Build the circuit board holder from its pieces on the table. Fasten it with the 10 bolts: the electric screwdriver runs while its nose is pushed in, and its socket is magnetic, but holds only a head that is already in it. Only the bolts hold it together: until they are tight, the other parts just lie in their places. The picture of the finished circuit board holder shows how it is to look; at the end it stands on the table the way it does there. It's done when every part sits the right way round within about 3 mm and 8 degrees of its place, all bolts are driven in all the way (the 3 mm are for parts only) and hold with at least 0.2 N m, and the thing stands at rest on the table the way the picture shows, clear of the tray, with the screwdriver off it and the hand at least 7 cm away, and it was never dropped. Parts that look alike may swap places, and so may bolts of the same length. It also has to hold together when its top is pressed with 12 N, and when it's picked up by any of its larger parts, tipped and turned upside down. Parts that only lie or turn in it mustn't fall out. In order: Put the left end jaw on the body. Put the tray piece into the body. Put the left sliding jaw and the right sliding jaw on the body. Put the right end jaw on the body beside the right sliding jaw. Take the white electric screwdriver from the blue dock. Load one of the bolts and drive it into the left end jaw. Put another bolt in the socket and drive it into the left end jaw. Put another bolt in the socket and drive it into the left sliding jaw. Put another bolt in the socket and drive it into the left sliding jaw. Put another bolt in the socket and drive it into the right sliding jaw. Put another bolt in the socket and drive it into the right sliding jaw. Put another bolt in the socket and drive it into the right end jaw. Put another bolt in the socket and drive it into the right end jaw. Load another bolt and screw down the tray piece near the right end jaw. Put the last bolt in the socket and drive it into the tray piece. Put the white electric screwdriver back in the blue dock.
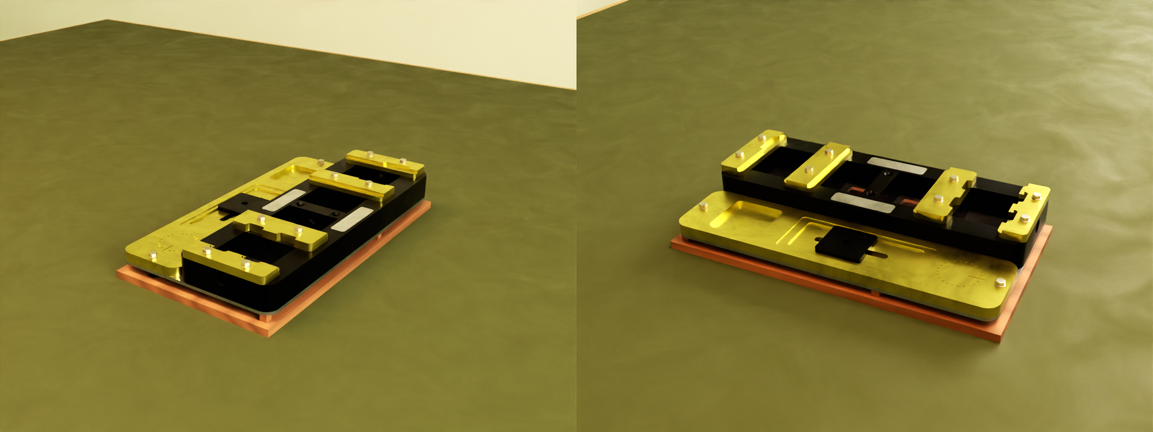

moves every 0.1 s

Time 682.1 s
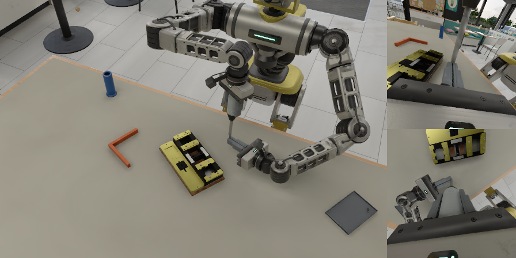C547 R534699453500600500444500583038e475654494 L533735454431513571572500570001e634715447

R500502500
R500501500
R500500500
hold
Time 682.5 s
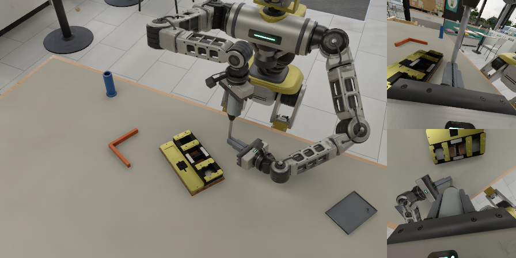C547 R534699453500600500444500583038e475654494 L533734454431513571572500570002e634715447

R500501500
R500501500
hold
hold
hold
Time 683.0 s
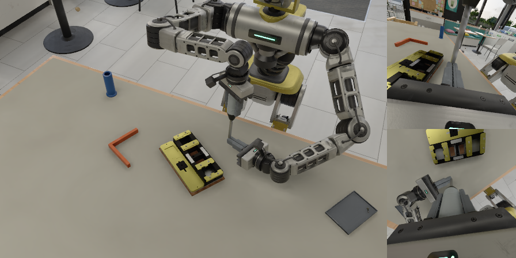C547 R534699453500600500444500583038e475654494 L533734454431513571572500570001e634715447

hold
hold
hold
hold
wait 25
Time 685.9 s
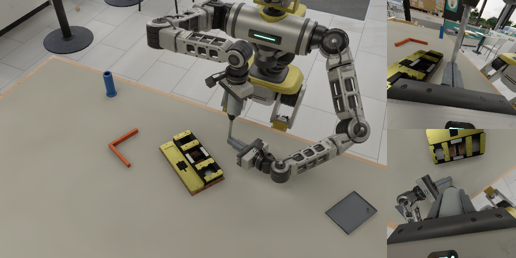C547 R534699453500600500444500583038e475654494 L533734454431513571572500570001e634715447

hold
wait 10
L500499501501500500515
L500499501501500500509
L500501500500500500500
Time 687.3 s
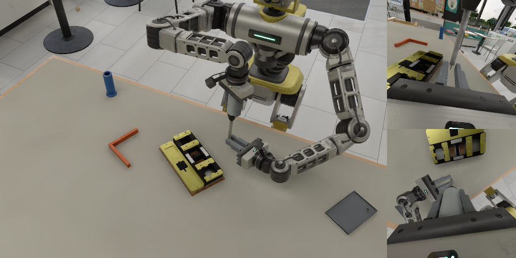C547 R534699453500600500444500583038e475654494 L533734454431512571572499570010e634715447

hold
L501501499
R500497500 L502501498
R500494501 L504500496
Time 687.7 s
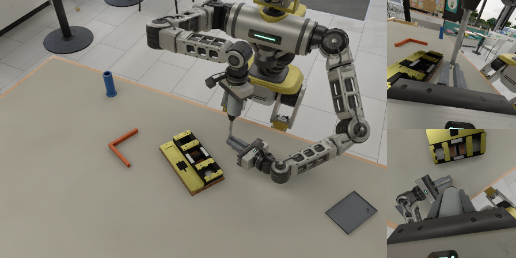C547 R534699453500600500444501583038e475654494 L534734453431512571572500570010e634715447

R500491501 L507501494
R499490498 L512501491499500499500
R496492494 L518502488497500498500
R491497488 L525503484494500496505
